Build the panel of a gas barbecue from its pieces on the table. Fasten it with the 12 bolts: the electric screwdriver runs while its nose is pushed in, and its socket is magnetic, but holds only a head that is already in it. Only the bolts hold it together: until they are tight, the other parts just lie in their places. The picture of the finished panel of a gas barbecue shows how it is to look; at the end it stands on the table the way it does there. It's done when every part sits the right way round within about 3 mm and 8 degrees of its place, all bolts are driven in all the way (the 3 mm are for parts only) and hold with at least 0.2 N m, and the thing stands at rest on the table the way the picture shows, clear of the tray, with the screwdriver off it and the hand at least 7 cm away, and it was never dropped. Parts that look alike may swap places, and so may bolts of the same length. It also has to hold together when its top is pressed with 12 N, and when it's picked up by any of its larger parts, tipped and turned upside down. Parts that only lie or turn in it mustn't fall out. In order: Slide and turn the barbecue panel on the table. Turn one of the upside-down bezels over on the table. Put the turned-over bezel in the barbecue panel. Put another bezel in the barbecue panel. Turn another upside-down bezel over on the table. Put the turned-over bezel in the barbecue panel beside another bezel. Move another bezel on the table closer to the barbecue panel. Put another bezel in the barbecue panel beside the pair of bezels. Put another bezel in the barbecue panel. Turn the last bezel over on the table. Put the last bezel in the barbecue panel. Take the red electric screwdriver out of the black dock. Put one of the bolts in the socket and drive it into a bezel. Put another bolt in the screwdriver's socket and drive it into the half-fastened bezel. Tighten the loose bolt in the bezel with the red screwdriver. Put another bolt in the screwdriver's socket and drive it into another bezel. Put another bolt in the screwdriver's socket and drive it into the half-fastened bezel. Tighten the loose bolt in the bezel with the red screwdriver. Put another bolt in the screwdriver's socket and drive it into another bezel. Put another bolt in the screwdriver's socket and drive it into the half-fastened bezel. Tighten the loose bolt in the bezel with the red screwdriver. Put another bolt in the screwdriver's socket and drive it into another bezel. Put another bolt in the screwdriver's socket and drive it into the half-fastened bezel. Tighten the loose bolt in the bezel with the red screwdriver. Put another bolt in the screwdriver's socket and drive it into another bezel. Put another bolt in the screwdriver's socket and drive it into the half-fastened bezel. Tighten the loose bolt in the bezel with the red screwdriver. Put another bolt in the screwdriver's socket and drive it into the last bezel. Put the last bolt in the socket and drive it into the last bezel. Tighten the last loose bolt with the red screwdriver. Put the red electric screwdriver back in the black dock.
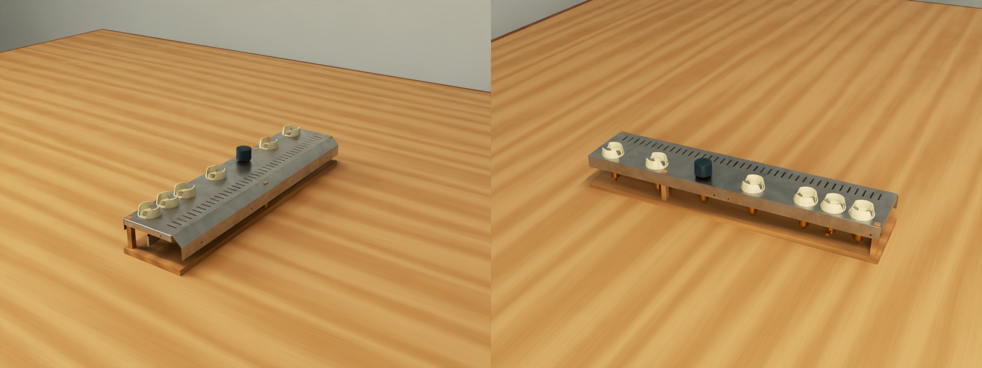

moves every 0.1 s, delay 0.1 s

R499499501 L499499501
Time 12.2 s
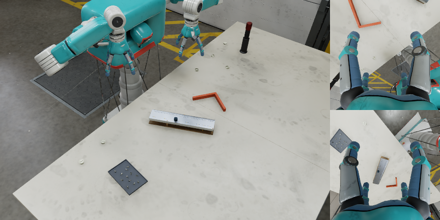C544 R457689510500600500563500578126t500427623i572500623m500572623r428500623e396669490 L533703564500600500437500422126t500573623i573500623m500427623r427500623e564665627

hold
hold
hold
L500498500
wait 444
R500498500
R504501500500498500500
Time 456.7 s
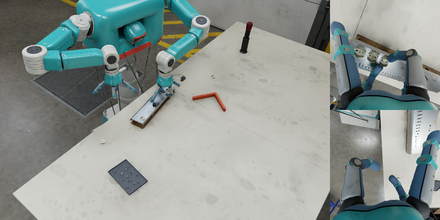C544 R446738521500600500508500400030t500478611i595500610m500522611r404500608e376678503 L504763549500600500566500425018t500516611i593500611m500485611r410500614e548699606

Lm500501500
hold
hold
hold
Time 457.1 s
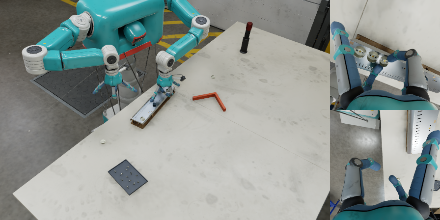C544 R446738521500600500508500400030t500478611i595500610m500522611r404500608e376678503 L504763549501600500566500425018t500516611i593500611m500484611r410500613e548699606

Lm500502499
hold
L499498500
hold
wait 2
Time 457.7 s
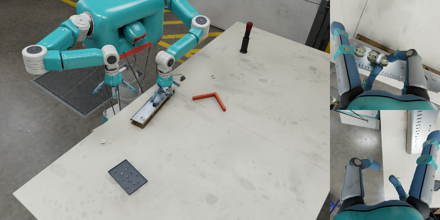C544 R446738521500600500508500400030t500478611i595500610m500522611r404500608e376678503 L504763549501600500566500425018t500516611i593500611m500485611r410500614e548699606

hold
hold
hold
hold
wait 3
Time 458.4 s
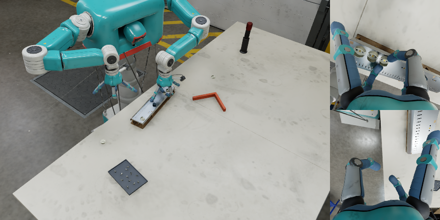C544 R446738521500600500508500400030t500478611i595500610m500522611r404500608e376678503 L504763549501600500566500425017t500516611i593500611m500485611r410500614e548698606

hold
hold
hold
hold
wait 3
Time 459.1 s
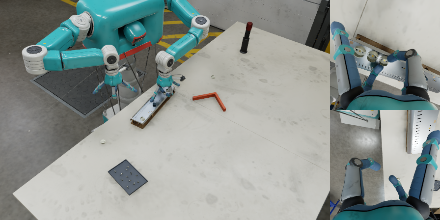C544 R446738521500600500508500400030t500478611i595500610m500522611r404500608e376678503 L504763549501600500566500425016t500515611i593500611m500486610r410500614e548698605

hold
hold
hold
hold
hold
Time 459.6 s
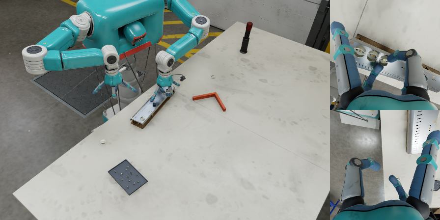C544 R446738521500600500508500400030t500478611i595500610m500522611r404500608e376678503 L504763549501600500566500425016t500515611i593500611m500486610r410500614e548698606

hold
hold
hold
hold
hold
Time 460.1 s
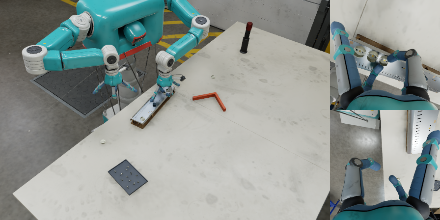C544 R446738521500600500508500400030t500478611i595500610m500522611r404500608e376678503 L504763549501600500566500425017t500516611i593500611m500485610r410500614e548698605

hold
hold
hold
hold
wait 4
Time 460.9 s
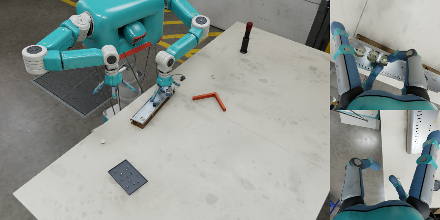C544 R446738521500600500508500400030t500478611i595500610m500522611r404500608e376678503 L504763549501600500566500425016t500515611i593500611m500486610r410500614e548698606

hold
hold
hold
hold
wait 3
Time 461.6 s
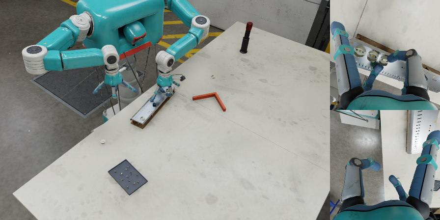C544 R446738521500600500508500400030t500478611i595500610m500522611r404500608e376678503 L504763549501600500566500425016t500515611i593500611m500485610r410500614e548698606

hold
hold
hold
hold
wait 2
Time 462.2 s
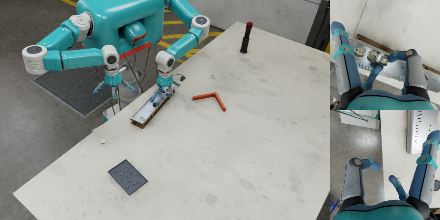C544 R446738521500600500508500400030t500478611i595500610m500522611r404500608e376678503 L504763549501600500566500425016t500515611i593500611m500486610r410500614e548698605

hold
hold
hold
hold
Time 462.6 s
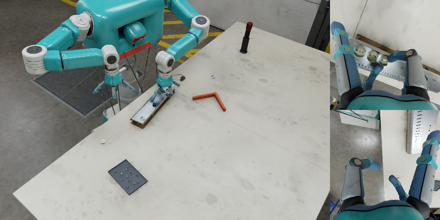C544 R446738521500600500508500400030t500478611i595500610m500522611r404500608e376678503 L504763549501600500566500425016t500515611i593500611m500486610r410500614e548698605

hold
hold
hold
hold
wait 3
